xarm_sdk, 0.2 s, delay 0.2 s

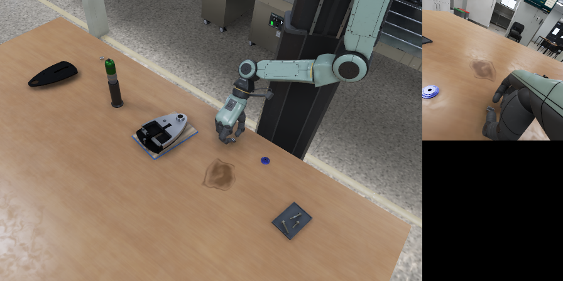R 141 -244 13, 15 17 -97, 77 -64 0, 11, tips 22 35 129, 23 78 131, 8 52 90, -13 48 80. Base. Camera 973 -292 998, -63 -3 -77, -13 99 7
arm.set_servo_cartesian([140.7, -244.3, 12.6, 179.8, -13.0, 50.6])
arm.set_gripper_position(82)
arm.move_thumb(22.0, 35.1, 128.8)
arm.move_index(23.4, 78.2, 130.6)
arm.move_middle(7.9, 52.5, 89.9)
arm.move_ring(-13.4, 48.3, 79.8)
base.move(0.0, 0.0, 0.0)

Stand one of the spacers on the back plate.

arm.set_servo_cartesian([140.7, -244.3, 10.5, 179.8, -13.0, 50.6])
arm.move_thumb(22.0, 35.0, 128.8)
arm.move_index(23.2, 78.0, 129.8)
arm.move_middle(7.1, 52.5, 89.6)
arm.move_ring(-13.4, 48.2, 79.3)
base.move(0.1, 0.0, 0.0)
